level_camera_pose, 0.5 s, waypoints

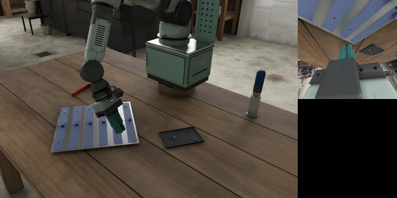R -103 544 766, 40 89 -23, 49 0 87, 6. Camera 609, 0 48 88, 100 0 0
R474636441540589477549500587006

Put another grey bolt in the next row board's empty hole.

R444637440509599491570500571000
